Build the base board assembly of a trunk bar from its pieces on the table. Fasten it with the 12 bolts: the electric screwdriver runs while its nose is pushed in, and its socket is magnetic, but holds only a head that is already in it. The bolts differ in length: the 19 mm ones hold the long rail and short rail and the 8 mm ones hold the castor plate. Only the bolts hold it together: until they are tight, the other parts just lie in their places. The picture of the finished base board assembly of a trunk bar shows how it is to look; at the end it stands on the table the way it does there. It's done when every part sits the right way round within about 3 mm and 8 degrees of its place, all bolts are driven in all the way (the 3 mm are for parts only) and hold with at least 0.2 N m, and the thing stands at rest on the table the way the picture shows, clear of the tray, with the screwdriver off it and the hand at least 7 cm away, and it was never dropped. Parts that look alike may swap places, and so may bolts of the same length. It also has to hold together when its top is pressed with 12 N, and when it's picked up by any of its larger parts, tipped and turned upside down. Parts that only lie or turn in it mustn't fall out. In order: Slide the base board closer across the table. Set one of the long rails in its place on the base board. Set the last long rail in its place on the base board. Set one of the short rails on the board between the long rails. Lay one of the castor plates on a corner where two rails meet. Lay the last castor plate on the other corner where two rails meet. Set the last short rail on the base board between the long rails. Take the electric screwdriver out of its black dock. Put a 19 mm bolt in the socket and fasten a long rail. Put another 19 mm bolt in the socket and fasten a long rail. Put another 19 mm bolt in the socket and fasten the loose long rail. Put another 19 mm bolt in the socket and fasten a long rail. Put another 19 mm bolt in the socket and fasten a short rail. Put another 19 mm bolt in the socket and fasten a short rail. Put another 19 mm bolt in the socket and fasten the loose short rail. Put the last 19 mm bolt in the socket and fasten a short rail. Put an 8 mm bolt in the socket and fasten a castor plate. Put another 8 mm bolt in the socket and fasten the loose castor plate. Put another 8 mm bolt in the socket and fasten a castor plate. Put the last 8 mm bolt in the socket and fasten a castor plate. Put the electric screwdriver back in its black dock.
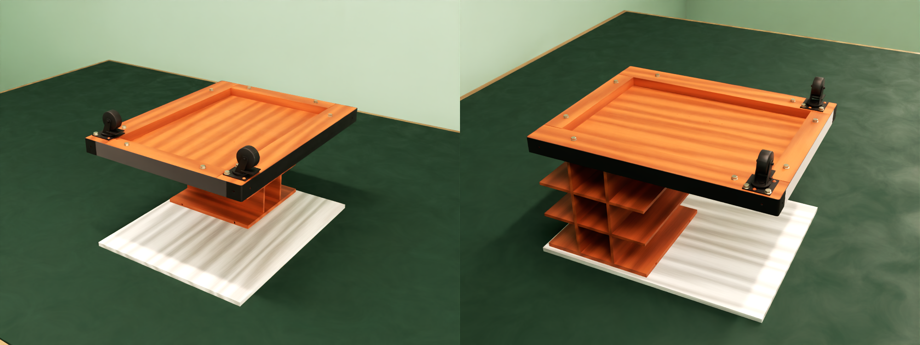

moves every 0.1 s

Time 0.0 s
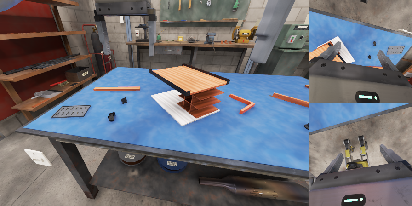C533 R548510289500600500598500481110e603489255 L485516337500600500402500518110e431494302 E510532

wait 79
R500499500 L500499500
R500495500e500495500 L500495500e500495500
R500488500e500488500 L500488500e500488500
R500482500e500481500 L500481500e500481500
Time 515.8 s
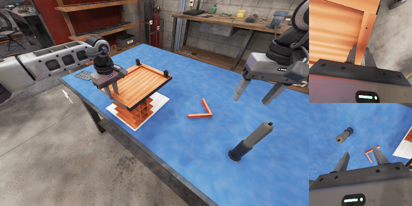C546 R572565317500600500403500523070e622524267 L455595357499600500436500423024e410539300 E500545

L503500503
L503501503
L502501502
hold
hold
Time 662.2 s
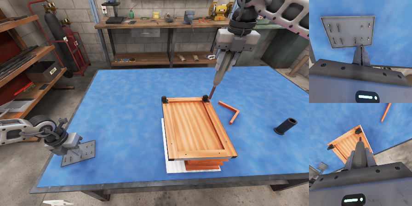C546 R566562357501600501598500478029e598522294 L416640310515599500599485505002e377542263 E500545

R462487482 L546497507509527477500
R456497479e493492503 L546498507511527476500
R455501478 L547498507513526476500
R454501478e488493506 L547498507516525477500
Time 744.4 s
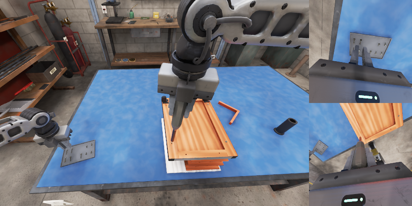C546 R517565305499600501598501478029e589515298 L399640318500600499598500521012e379559254 E500545

R500505500
R500504500
R500503500
hold
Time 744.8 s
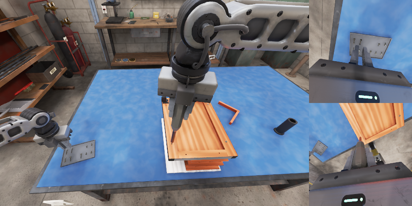C546 R517567305499600501598501478029e590516298 L399640318500600499598500521012e379559254 E500545

R500501500
hold
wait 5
R500501499
R501500499
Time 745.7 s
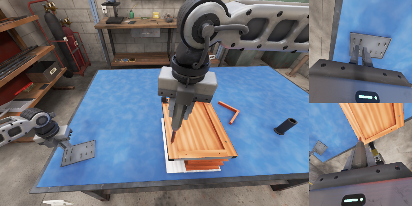C546 R517567305499600501598501478029e589516298 L399640318500600499598500521012e379559254 E500545

R501500498
hold
R501500498 L500500500
R501501498
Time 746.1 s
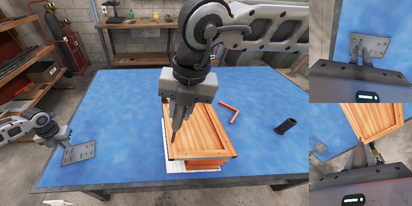C546 R518567304499600502598501478029e590516298 L399640318500600499598500521012e379559254 E500545

hold
R500501498
R500501498498500499500
hold
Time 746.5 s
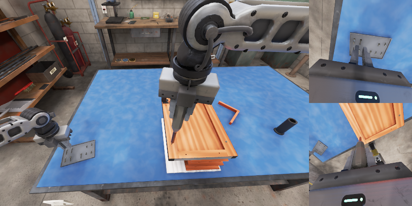C546 R518567304499600502598501478029e590516298 L399640318500600499598500521012e379559254 E500545

hold
R500502501
R500502502
R499501502
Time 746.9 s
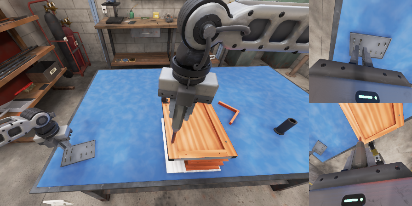C546 R518567304500600501598501478029e590516298 L399640318500600499598500521012e379559254 E500545

hold
hold
hold
hold
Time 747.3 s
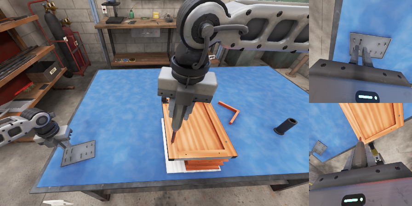C546 R517567305500600501598500478029e589516298 L399640318500600499598500521012e379559254 E500545

hold
hold
hold
hold
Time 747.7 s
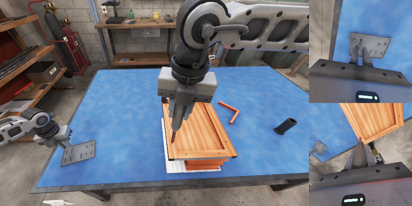C546 R517567305500600501598500478029e589516298 L399640318500600499598500521012e379559254 E500545

R500502500
hold
R500502499
R500502499
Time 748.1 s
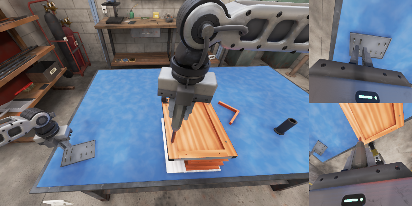C546 R517567305500600501598500478029e589516298 L399640318500600499598500521012e379559254 E500545

R500502500
hold
hold
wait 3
R501503500
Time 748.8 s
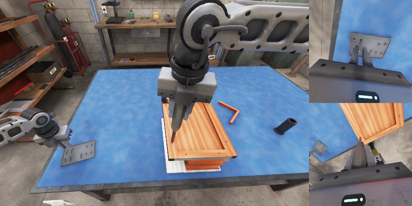C546 R517567305500600501598500478029e589516299 L399640318500600499598500521012e379559254 E500545

R501502499
R502502499
R501502498
R500502498
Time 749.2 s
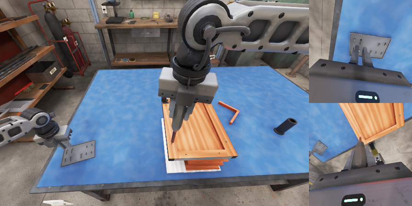C546 R518567305499600501598501478029e590516298 L399640318500600499598500521012e379559254 E500545

R499502498
R498502499
R498502500
R499502501
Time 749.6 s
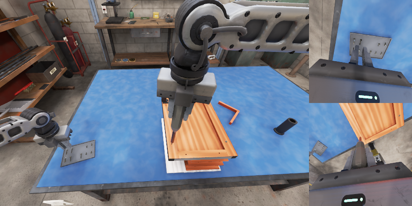C546 R517567305500600502598500478029e589516299 L399640318500600499598500521012e379559254 E500545

hold
R500502501
hold
R500502501
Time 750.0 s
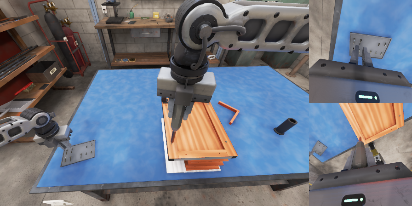C546 R517567305500600501598500478029e589516299 L399640318500600499598500521012e379559254 E500545

R501502501
R502502501
hold
R502502500
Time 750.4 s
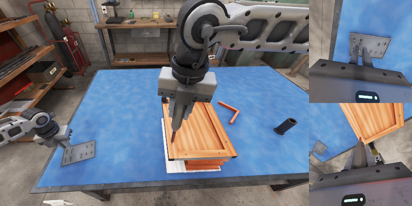C546 R518567305499600501598501478029e590516298 L399640318500600499598500521012e379559254 E500545

R502502499
R502502499
R502503498
R501502498
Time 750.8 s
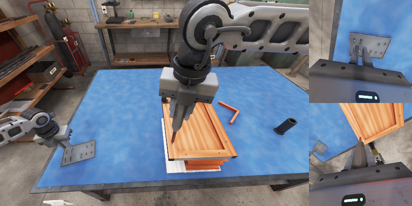C546 R518567305499600501598501478029e590516298 L399640318500600499598500521012e379559254 E500545

hold
R500502499
hold
R500500500
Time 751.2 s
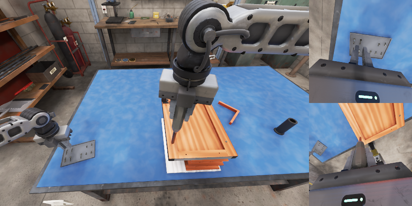C546 R518568304499600501598501478029e590517298 L399640318500600499598500521012e379559254 E500545

R500501500500501500500
R500502500
R500503500500500501500
R500503500
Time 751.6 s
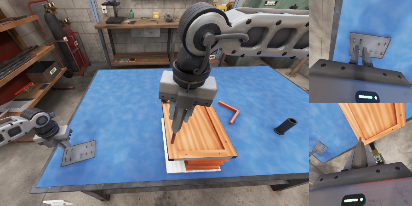C546 R518569305499600502597502477029e590517298 L399640318500600499598500521012e379559254 E500545

R500502500
R500502500499500500500
R500503500
R500504499
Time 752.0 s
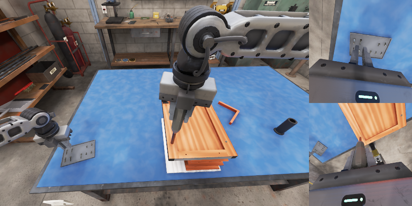C546 R518570305499600502597502478029e591518298 L399640318500600499598500521012e379559254 E500545

hold
R500503499
R500503499499500499500
hold
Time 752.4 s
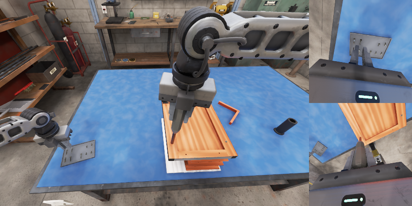C546 R518570305499600502597501478029e590518298 L399640318500600499598500521012e379559254 E500545

hold
R501502500
R500499500500500500500
hold
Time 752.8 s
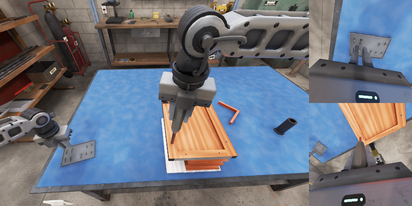C546 R518570305499600502597501477029e590518298 L399640318500600499598500521012e379559254 E500545

hold
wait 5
R500500500
R500502500
R500504500
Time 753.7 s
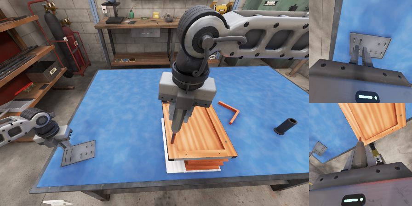C546 R518570305499600502597501477029e590518298 L399640318500600499598500521012e379559254 E500545

R500505500
hold
R500505501
hold
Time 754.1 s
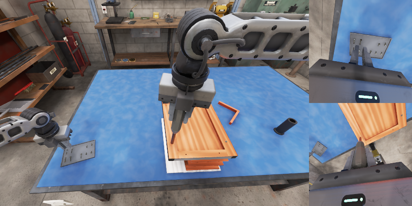C546 R518571305499600502597501478029e590518299 L399640318500600499598500521012e379559254 E500545

R500505500
hold
hold
hold
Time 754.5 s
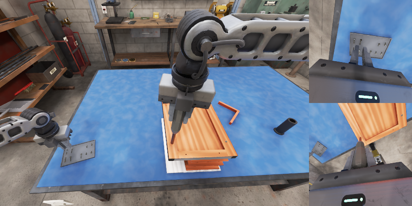C546 R518571305499600502597501477029e590519299 L399640318500600499598500521012e379559254 E500545

hold
hold
Re500518503
R500505501
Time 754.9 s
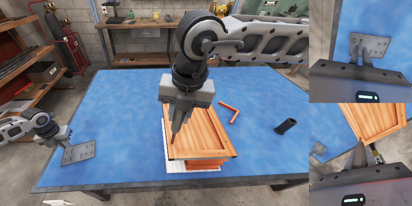C546 R518571305499600502597501477029e590521299 L399640318500600499598500521012e379559254 E500545

hold
hold
R500505500
hold
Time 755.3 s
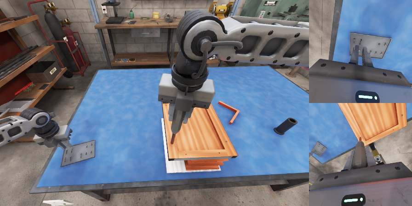C546 R518571305499600502597501477029e590523300 L399639318500600499598500521012e379559254 E500545

hold
R500506500
hold
hold
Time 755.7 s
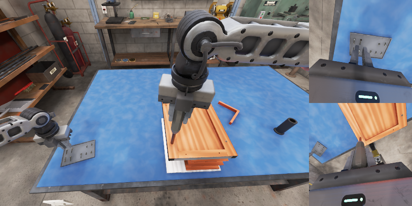C546 R518571305499600502597501477029e590523300 L399639318500600499598500521012e379559254 E500545

hold
hold
hold
hold
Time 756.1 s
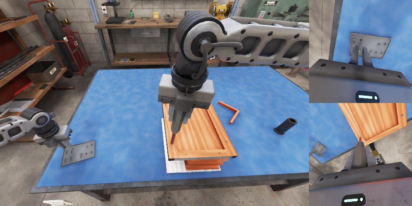C546 R518571305499600502597501477029e590523300 L399639318500600499598500521012e379559254 E500545

hold
hold
hold
hold
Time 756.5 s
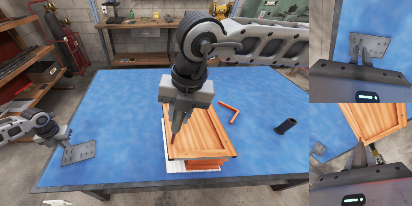C546 R518572305499600502597501478029e590523300 L399639318500600499598500521012e379559254 E500545

hold
R501505501
hold
hold
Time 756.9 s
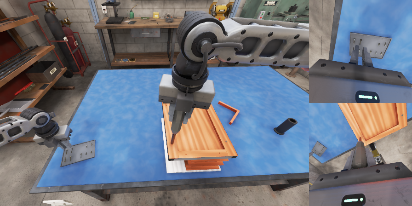C546 R518572305499600502597501478029e590523299 L399639318500600499598500521012e379559254 E500545

R500505500
hold
R500506500
hold
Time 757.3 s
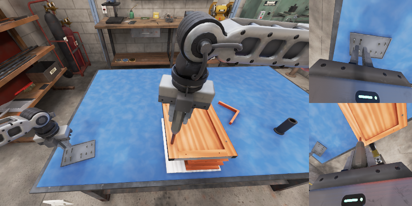C546 R518572305499600502597501477029e590523300 L399639318500600499598500521012e379559254 E500545

hold
hold
hold
hold
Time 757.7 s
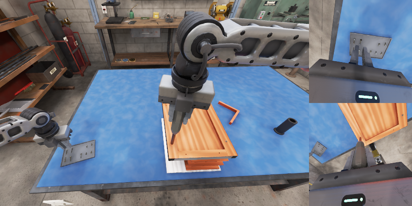C546 R518572305499600502597501477029e590523300 L399639318500600499598500521012e379559254 E500545

hold
hold
hold
R500506500
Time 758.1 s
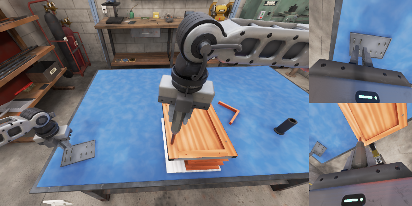C546 R518572305499600502597501477029e590523300 L399639318500600499598500521012e379559254 E500545

hold
hold
hold
hold
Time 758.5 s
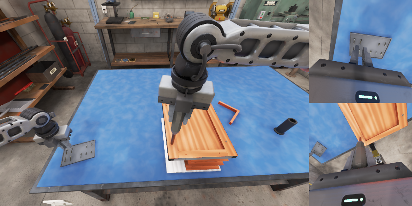C546 R518572305499600502597501477029e590523300 L399639318500600499598500521012e379559254 E500545

hold
hold
hold
R501506501
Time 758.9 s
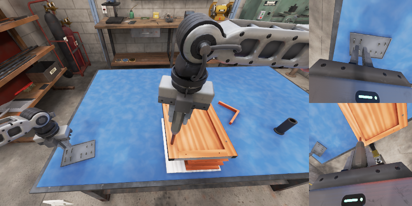C546 R518572305499600502597501478029e590523300 L399639318500600499598500521012e379559254 E500545

hold
hold
hold
hold
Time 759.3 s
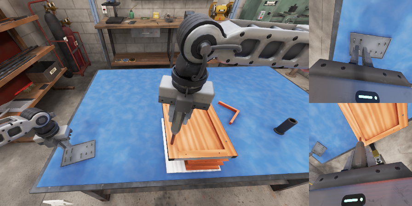C546 R518572305499600502598501478029e590523299 L399639318500600499598500521012e379559254 E500545

hold
hold
hold
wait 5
L500502500
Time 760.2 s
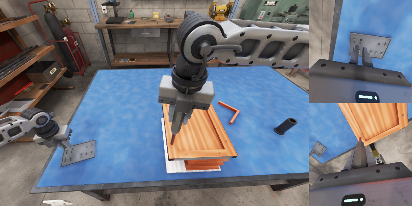C546 R518572305499600502597501478029e590523300 L399639318500600499598500521012e379559254 E500545

L500506500
L500512499
L500517499
L500517499
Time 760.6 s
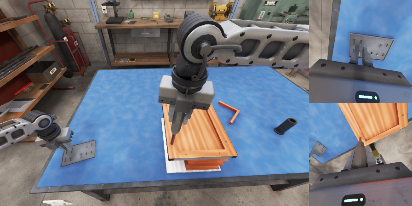C546 R518572305499600502597501478029e590523300 L399643317500600499598500521012e380561254 E500545

L501514500
L500511501
L500509500
L500508500500499500500
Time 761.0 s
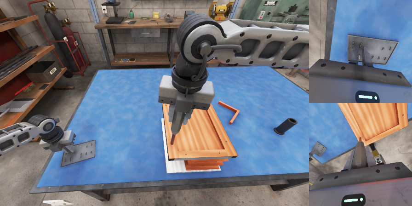C546 R518572305499600502597501478029e590523300 L399649317500600499598500521012e381564255 E500545

L500507500
L500505501
hold
hold
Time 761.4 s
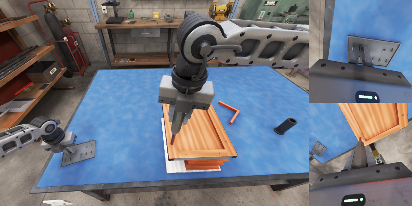C546 R518572305499600502597501478029e590523300 L399651317500600499598500522012e382565255 E500545

L500500500
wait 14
L500501501
L500502501
hold
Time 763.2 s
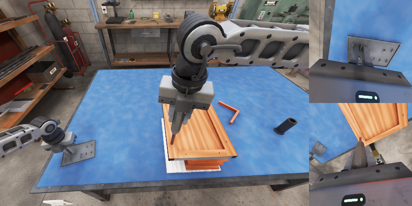C546 R518572305499600502597501477029e590523300 L399651317500600499598500522012e382565255 E500545

L500501500500500500488
hold
hold
hold
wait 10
